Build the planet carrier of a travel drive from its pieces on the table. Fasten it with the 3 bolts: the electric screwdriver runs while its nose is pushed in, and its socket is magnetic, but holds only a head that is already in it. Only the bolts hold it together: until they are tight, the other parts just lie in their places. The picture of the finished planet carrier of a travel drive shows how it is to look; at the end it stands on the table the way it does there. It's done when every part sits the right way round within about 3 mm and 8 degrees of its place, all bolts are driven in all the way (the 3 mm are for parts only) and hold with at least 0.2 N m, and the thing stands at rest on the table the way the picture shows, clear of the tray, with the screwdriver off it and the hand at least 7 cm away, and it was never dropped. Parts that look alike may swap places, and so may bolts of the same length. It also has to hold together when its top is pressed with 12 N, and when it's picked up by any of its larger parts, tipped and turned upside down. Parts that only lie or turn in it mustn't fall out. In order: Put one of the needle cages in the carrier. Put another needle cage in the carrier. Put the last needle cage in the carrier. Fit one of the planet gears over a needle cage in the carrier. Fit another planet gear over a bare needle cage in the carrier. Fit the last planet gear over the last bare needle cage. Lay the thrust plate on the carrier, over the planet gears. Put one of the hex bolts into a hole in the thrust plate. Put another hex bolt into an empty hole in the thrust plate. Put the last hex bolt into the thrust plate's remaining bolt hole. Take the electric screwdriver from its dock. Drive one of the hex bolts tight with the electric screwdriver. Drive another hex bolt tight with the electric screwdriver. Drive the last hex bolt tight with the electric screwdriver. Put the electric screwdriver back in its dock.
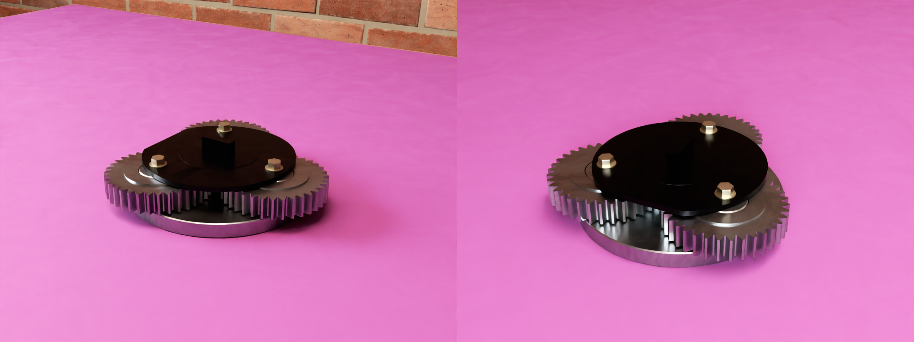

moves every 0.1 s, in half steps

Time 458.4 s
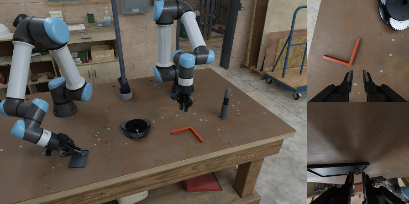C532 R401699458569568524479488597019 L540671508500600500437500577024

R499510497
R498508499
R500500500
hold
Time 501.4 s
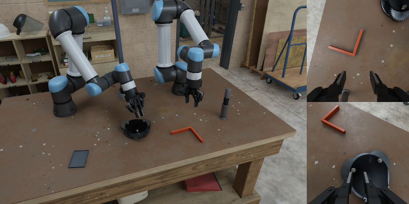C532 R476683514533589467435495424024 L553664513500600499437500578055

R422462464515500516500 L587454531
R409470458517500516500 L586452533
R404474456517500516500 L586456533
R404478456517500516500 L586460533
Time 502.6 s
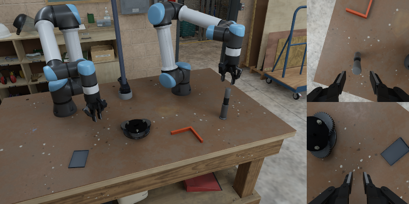C532 R421672490503600498436501423024 L604642533500600499437500578055

R473498487 L519512507
R484500492503500503500 L505510503
hold
L500500500
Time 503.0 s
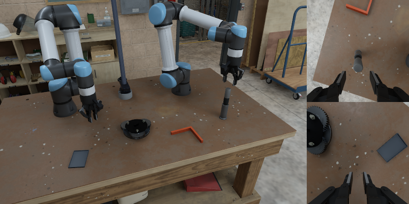C532 R418671488501600501436501423024 L607643534500600500437500578055

hold
hold
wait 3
L500506500
L500514500
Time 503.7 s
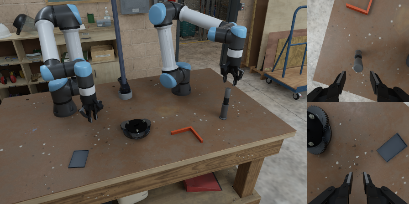C532 R418671488500600501436501423024 L607644534500600500437500578055

L500526500
L499538502
L498546504
L498550504
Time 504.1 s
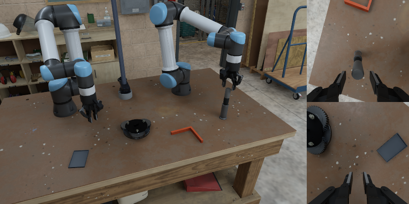C532 R418671488500600501436501423024 L606653534500600500437500577055

L499550502
L500550500
L500544500
L500540500
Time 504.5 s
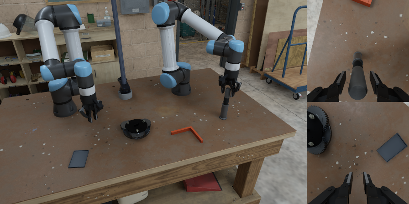C532 R418671488500600501436501423024 L607663534500600500437500577055

L500530500
L497520501
L498510499
hold
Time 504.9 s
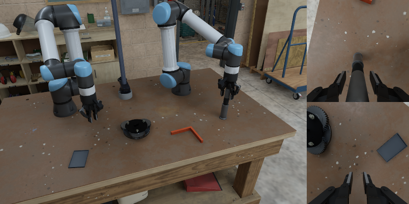C532 R418671488500600501436501423024 L606667534500600500437500578055

L500500500
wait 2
L500500500500500500460
L500500500500500500460
L500500500500500500460
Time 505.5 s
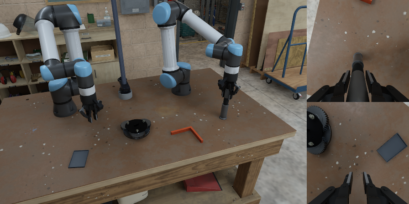C532 R418671488500600501436501423024 L606667534500600500437500578034

L500500500500500500490
L500500500500500500490
L500500500500500500490
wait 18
L500494500
L500484500
L500472500
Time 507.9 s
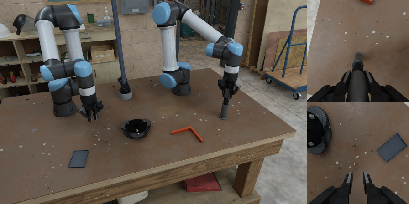C532 R418671488500600501436501423024 L606666534500600500437501578034

L502460501
L501450498
L500442496
L501428498
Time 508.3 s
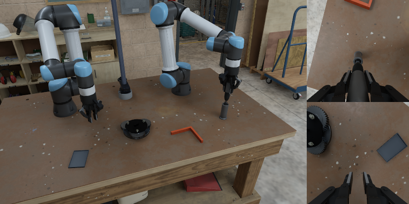C532 R418671488500600501436501423024 L606656534501600500437501578034

L504414500
L483414499
L452426495
L422448488
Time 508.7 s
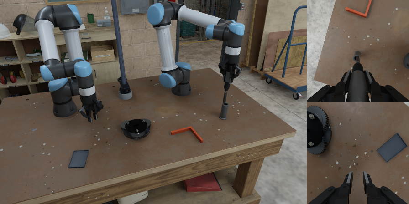C532 R418671488500600501436501423024 L602638534501600499437501577034

L405472482
L397486481
L396492483
L397494483
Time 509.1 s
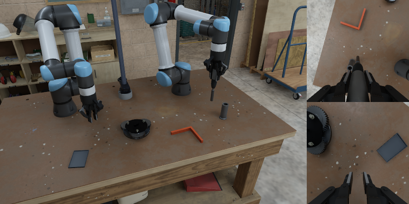C532 R418671488500600501436501423024 L580634530501600500437501577034

L397498483
L397500483
L397500481
L397502479
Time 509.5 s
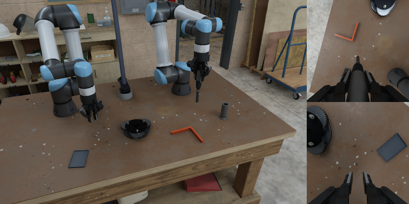C532 R418671488500600501436501423024 L558634526501600500437501577034

L397506479
L397510481
L394510482
L391510483
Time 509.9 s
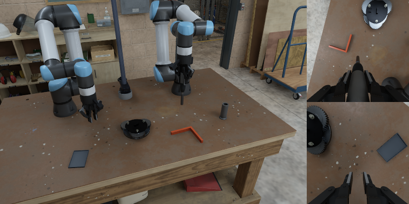C532 R418671488500600501436501423024 L535636522501600500437501577034

L393510484
L395512484
L396514483
L396518483
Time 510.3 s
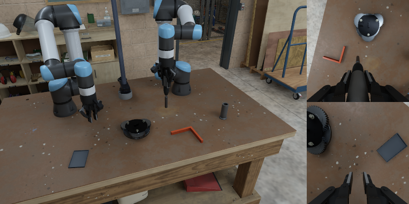C532 R418671488500600501436501423024 L512639519501600500437501577034

L394522482
L402520483
L415518485
L433516487
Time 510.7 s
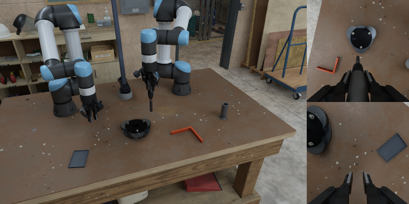C532 R418671488500600501436501423024 L492643516501600500437501577034

L446518488
L462516491
L480512495
L492506498
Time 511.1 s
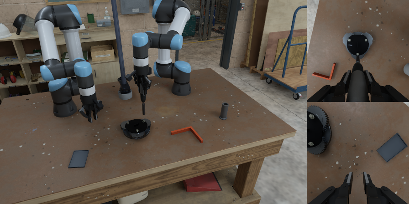C532 R418671488500600501436501423024 L483646514501600500437500577034

L498502499
hold
hold
hold
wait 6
